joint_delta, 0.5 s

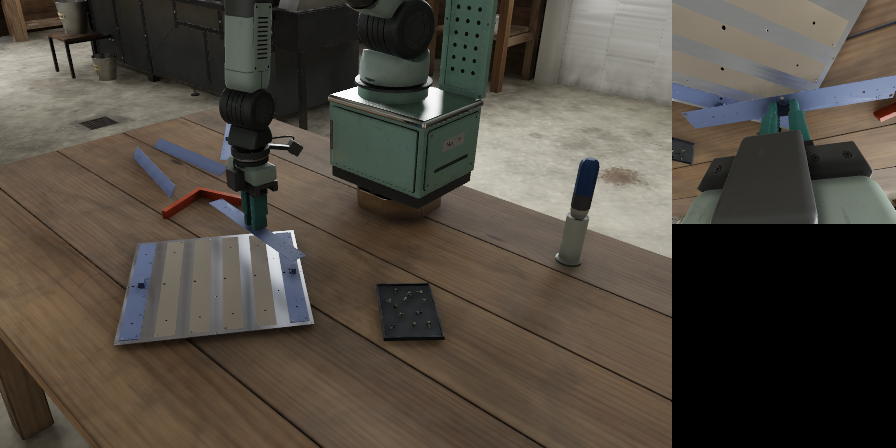R joints 7 46 3 127 -16 7 17, 365 -58 66, 0 0 -100, -11 -99 0, 17. Camera 975 748 609, -63 -61 -48, -70 72 0

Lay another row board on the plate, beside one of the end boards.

R386521476423643553672483
